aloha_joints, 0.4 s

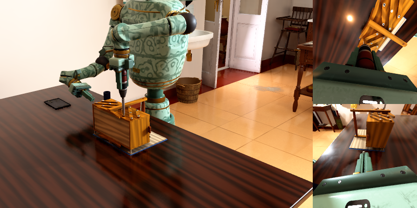R joints 26 4 -15 72 110 -101 113, 454 -4 117, -10 93 -35, 96 18 21, 2. L joints 110 50 -111 78 -110 100 -80, 541 365 298, 0 1 -100, -97 -26 0, 35. Torso joints 370. Base. Camera 1432 1478 757, -65 -67 -36, -72 70 1
[1.921, 0.870, -1.929, 1.362, -1.917, 1.747, -1.397, 0.32, 0.461, 0.073, -0.257, 1.264, 1.916, -1.769, 1.966, 0.01, 0.370, 0.000, 0.000, 0.000]

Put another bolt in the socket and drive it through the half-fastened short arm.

[1.910, 0.873, -1.927, 1.361, -1.916, 1.732, -1.393, 0.23, 0.446, -0.025, -0.235, 1.179, 1.999, -1.724, 2.036, 0.00, 0.370, 0.000, 0.000, 0.000]
